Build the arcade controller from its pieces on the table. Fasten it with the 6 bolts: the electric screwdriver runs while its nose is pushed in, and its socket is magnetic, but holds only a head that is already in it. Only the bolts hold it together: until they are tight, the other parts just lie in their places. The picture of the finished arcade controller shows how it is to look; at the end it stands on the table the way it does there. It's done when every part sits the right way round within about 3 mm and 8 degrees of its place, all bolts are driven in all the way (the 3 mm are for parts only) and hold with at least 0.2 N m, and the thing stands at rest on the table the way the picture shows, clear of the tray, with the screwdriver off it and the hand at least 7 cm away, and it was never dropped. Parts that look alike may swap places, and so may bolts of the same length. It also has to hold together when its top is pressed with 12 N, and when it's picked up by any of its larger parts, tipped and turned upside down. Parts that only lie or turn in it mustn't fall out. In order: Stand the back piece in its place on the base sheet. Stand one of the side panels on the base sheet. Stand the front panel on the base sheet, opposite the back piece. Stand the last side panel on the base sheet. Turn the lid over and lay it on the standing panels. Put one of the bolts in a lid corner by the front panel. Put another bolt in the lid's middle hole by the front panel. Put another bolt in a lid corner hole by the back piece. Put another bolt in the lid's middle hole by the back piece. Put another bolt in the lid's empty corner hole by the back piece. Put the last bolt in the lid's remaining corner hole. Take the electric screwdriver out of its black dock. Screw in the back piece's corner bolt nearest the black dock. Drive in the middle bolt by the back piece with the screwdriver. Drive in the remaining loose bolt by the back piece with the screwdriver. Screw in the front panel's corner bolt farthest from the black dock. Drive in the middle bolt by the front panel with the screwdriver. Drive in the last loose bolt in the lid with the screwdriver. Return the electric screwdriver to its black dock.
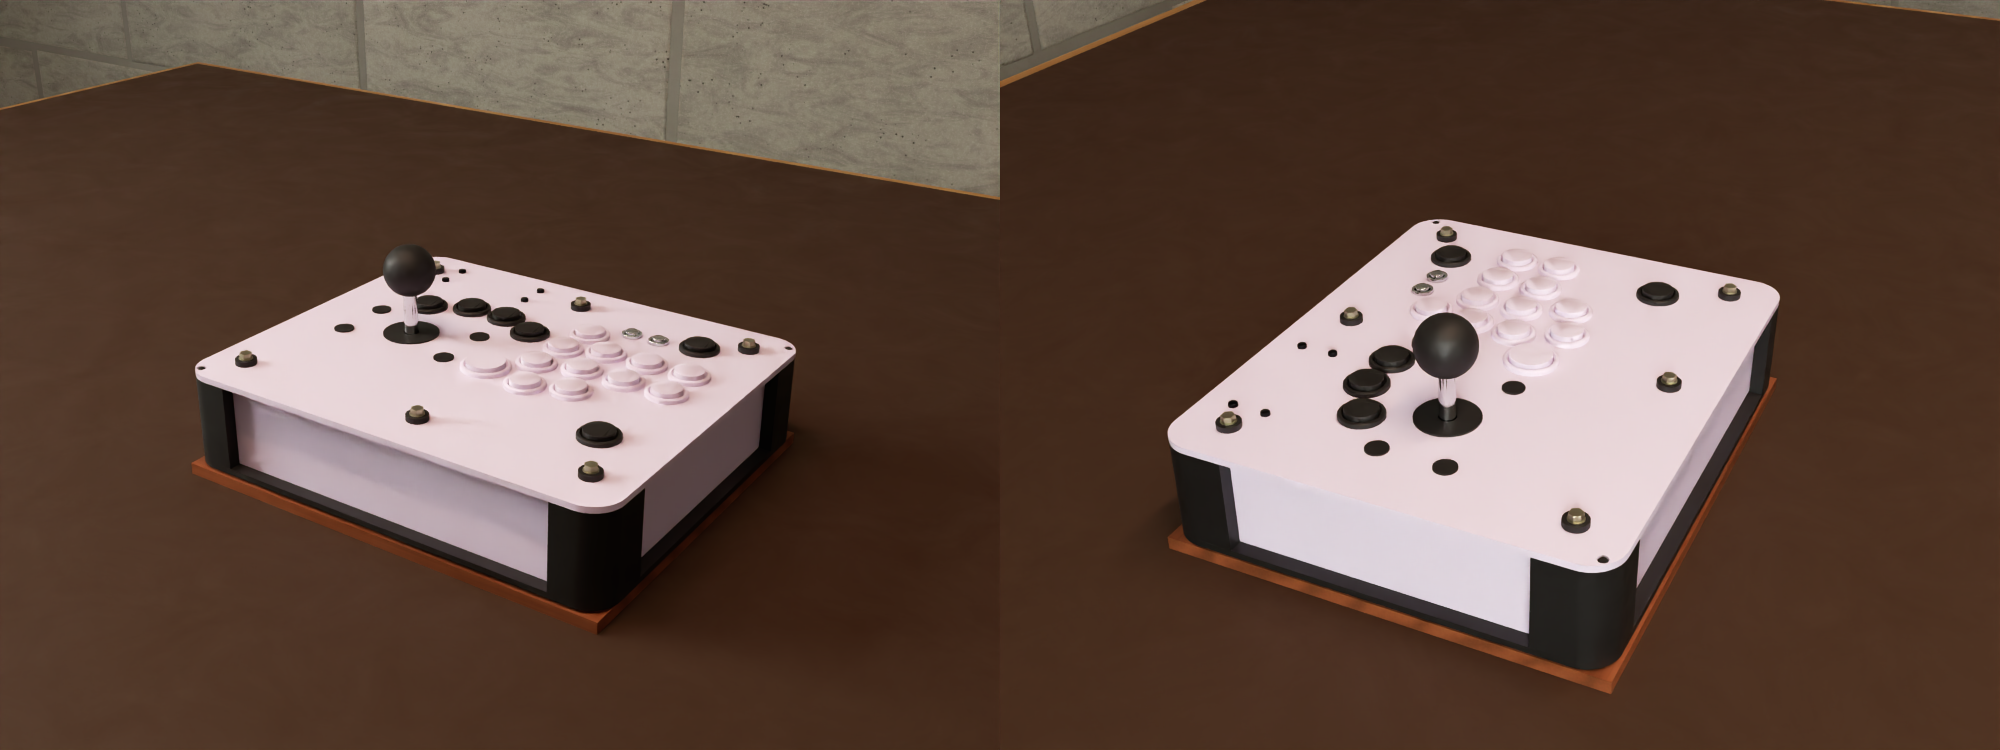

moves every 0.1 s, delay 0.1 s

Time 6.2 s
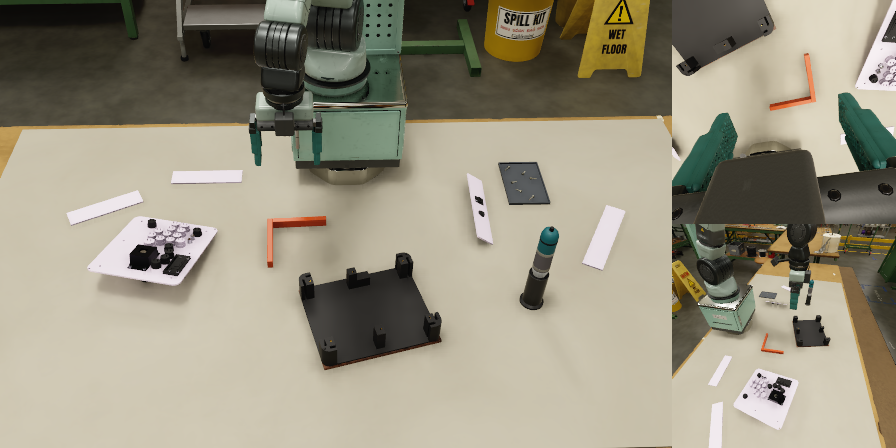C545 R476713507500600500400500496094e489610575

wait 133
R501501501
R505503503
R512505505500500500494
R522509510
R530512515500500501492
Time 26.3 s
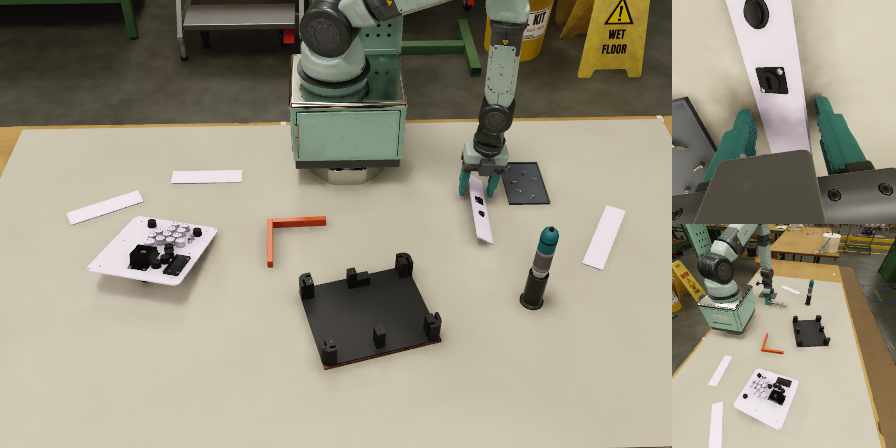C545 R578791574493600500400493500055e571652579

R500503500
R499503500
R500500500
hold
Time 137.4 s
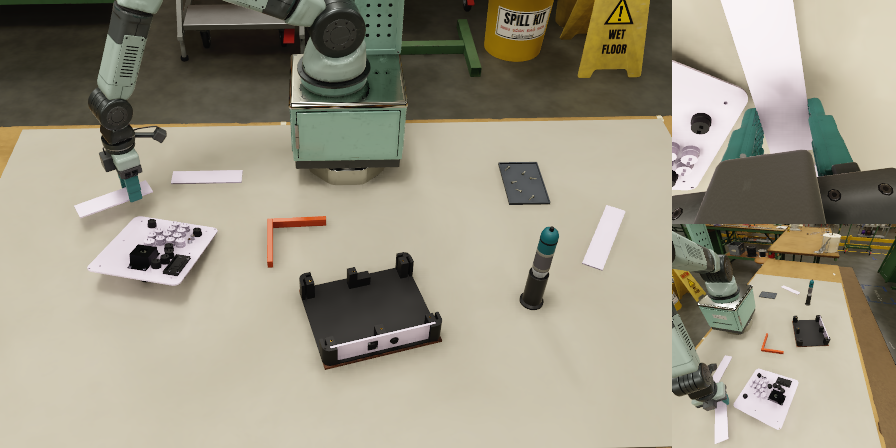C545 R385780560499600500445500583043e421649581

R550483482500488499500
R550485482500488500500
R551487482500487500500
R552489483500486500500
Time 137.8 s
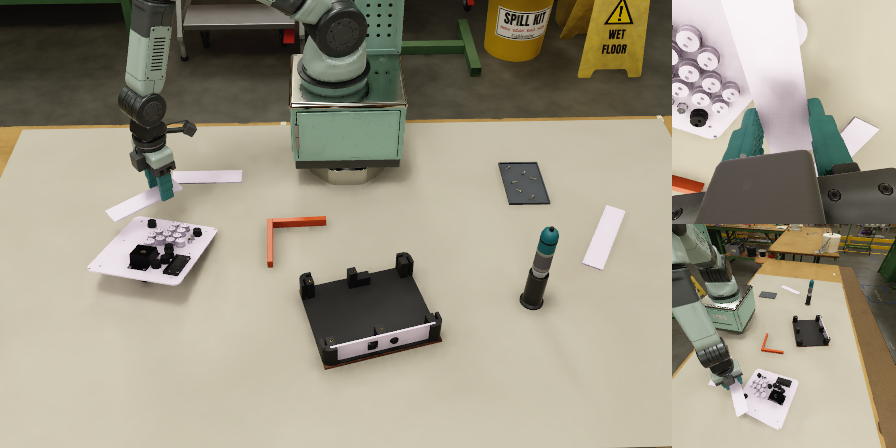C545 R402774554500600500433500575043e428641576

R552490482500485499500
R552490481500484499500
R549490480501484500500
R548489477500482500500
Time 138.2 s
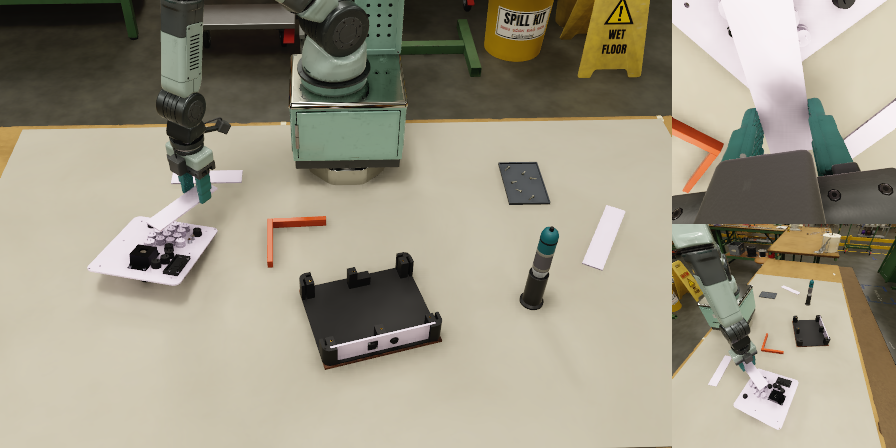C545 R426769545500600500417500556043e444632565

R546487475500481500500
R544488471500480499500
R542490468500480499500
R538493464500481500500
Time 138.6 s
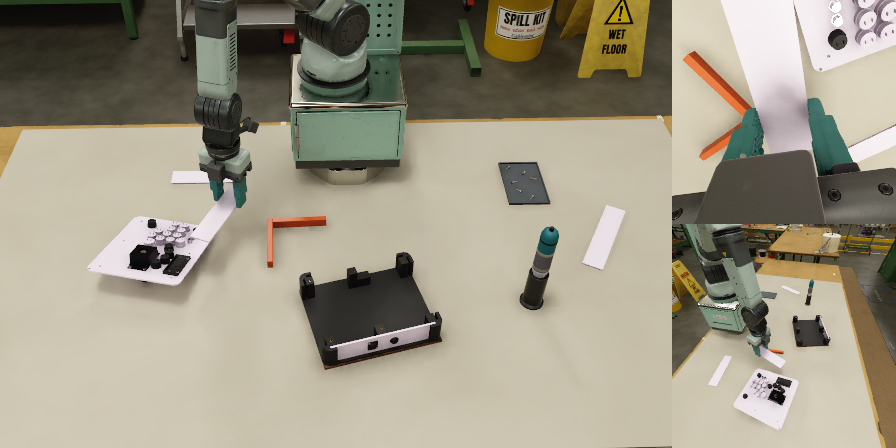C545 R443764536500600500406500535043e454628560

R538495460500481500500e518502483
R536497458500482500500
R533498457500483500500
R533499455499484500500
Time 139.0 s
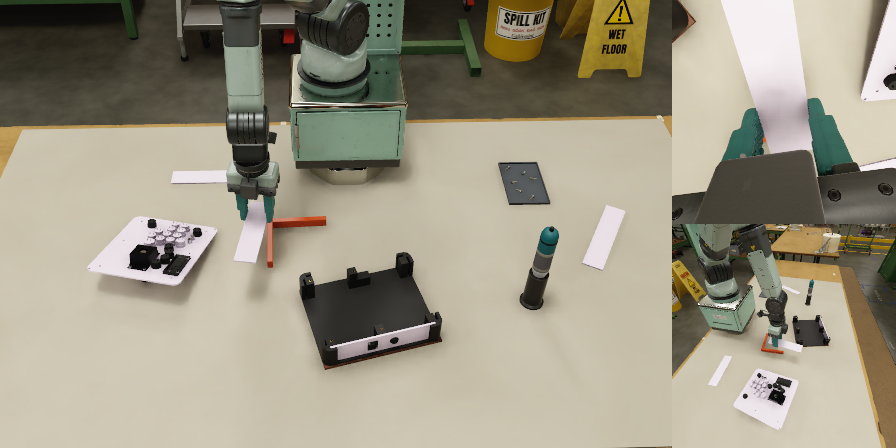C545 R460762518500600500400500506043e463630551

R534501455499485499500
R534503457500487499500
R534507457500487500500
R531510461499488500500
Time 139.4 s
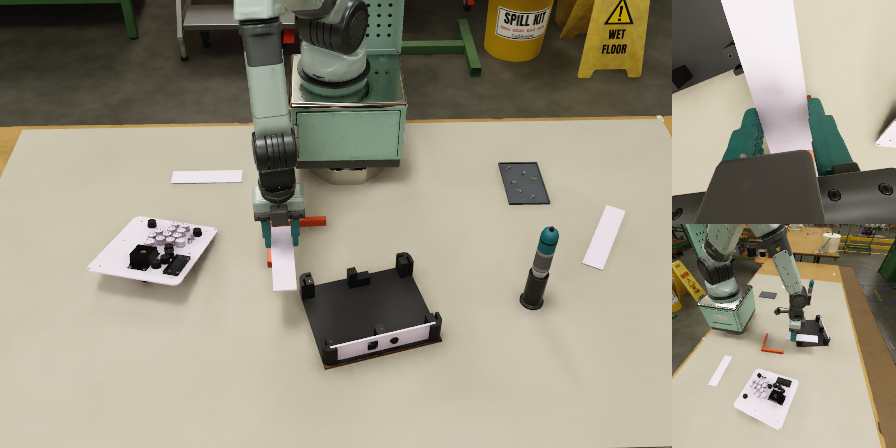C545 R472762502500600500401500487043e467634544

R526513467499491500500
R520515476500494500500
R513516484500496500500
R506513491
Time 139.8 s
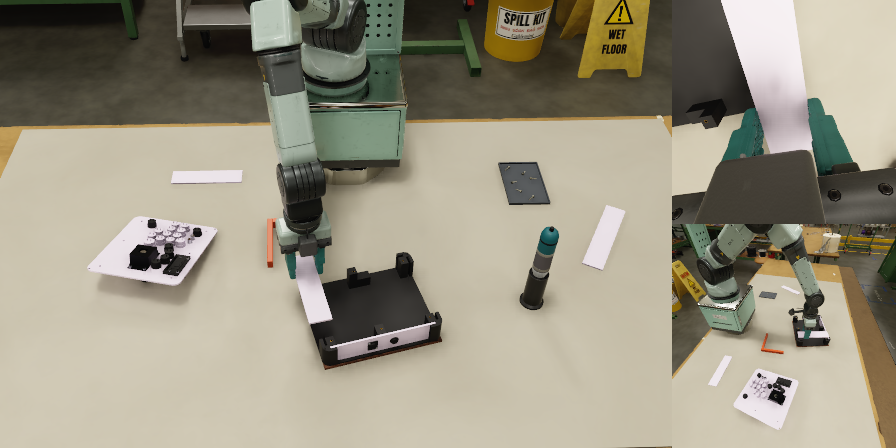C545 R484767488500600500403500474043e472643534

R502509496499499500500
hold
hold
R500500500
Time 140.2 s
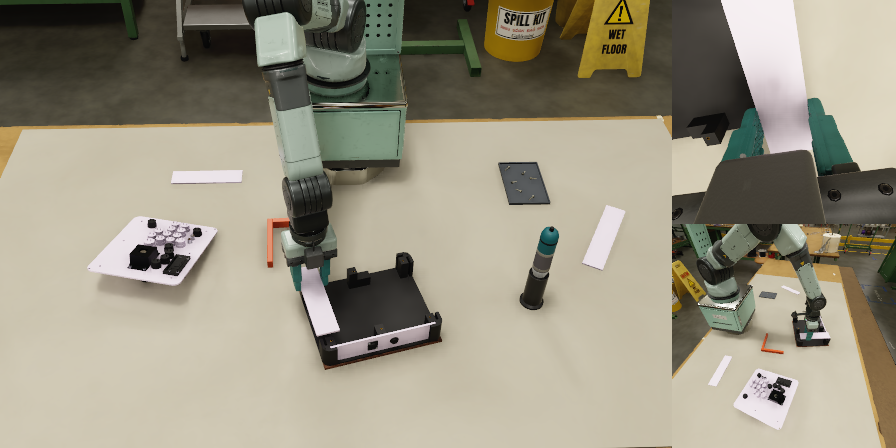C545 R485771486500600500404500472043e473646531

hold
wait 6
R500502500
R500505500
R500509499
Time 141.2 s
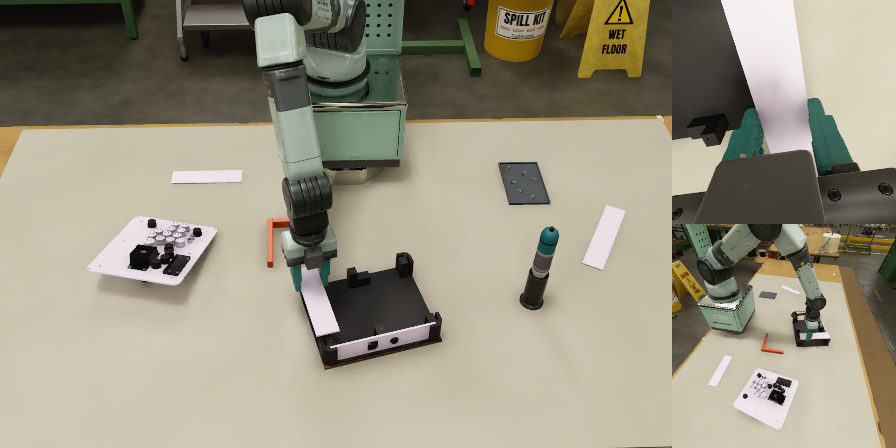C545 R485772486500600500404500472043e473646531

R500513499
R500514499
R500513499
R500509499
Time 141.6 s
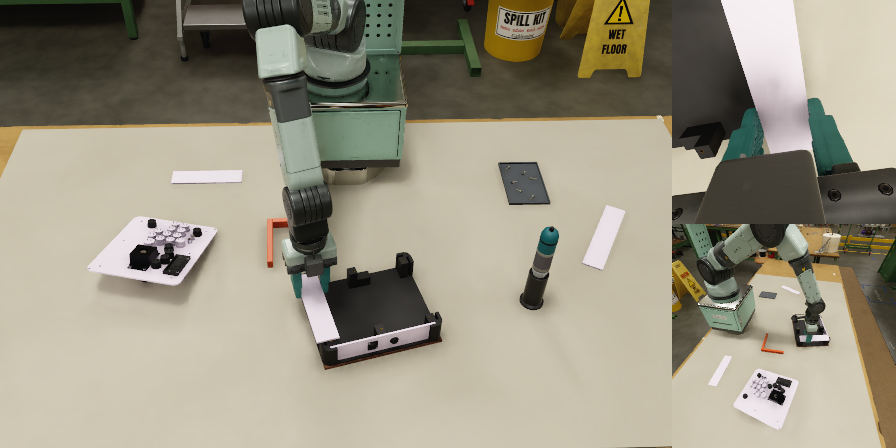C545 R485778485500600500404500472043e474651528

R500505499
hold
R499501500
hold
